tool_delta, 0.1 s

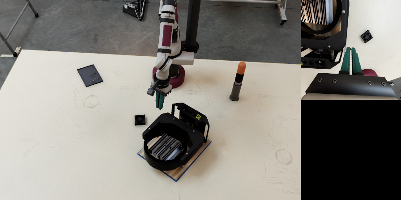R 34 1121 1006, -5 100 0, -78 -4 62, 5. Camera 1267, 0 73 68, 100 0 0

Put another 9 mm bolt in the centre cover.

R501448486501498490495
